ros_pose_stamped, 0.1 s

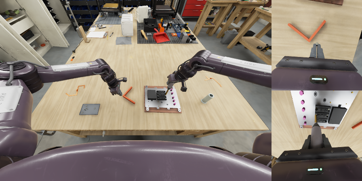R 559 -263 193, 36 5 -93, -13 99 0, 36. L 516 118 108, 0 -24 -97, -100 0 0, 3. Base. Head 0 55. Camera 129 -1 712, 57 0 -82, 0 -100 0
right_pose: {position: {x: 0.5595, y: -0.2628, z: 0.1927}, orientation: {x: -0.066, y: 0.980, z: 0.014, w: 0.187}}
right_gripper: {position: 0.0358}
left_pose: {position: {x: 0.5157, y: 0.1180, z: 0.1084}, orientation: {x: 0.701, y: -0.703, z: 0.084, w: 0.085}}
left_gripper: {position: 0.0027}
base: {forward: 0.0000, left: 0.0000, turn_left: 0.000}
head: {pan: -0.002, tilt: 0.959}

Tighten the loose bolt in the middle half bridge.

right_pose: {position: {x: 0.5597, y: -0.2625, z: 0.1896}, orientation: {x: -0.066, y: 0.980, z: 0.014, w: 0.187}}
right_gripper: {position: 0.0000}
left_pose: {position: {x: 0.5157, y: 0.1181, z: 0.1083}, orientation: {x: 0.701, y: -0.703, z: 0.085, w: 0.085}}
left_gripper: {position: 0.0001}
base: {forward: 0.0000, left: 0.0001, turn_left: 0.000}
